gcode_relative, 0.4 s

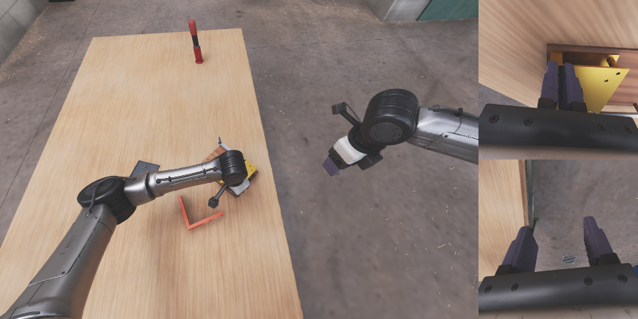R 451 -251 276, 0 0 -100, 46 -89 0, 60. L 451 26 59, 0 -1 -100, 71 70 0, 6. Base. Head 2 62. Camera 225 2 703, 47 2 -88, 3 -100 0

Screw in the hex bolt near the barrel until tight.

T2 G91 G1 X-0.1 Y-0.1 Z-0.1 A0.1 B-0.4 C-48.7 S3.9
